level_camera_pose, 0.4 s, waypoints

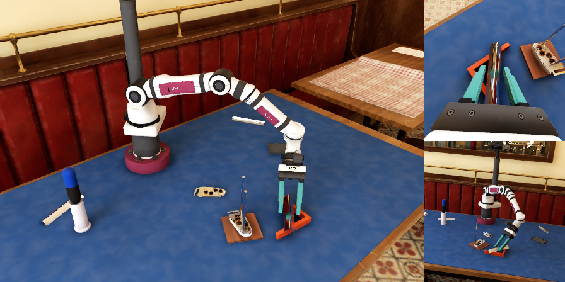R 236 768 843, -10 74 -66, -99 0 15, 41. Camera 804, 0 52 85, 100 0 0
R559692461490574434401500515041

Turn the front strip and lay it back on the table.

R559688461486573433401495515041
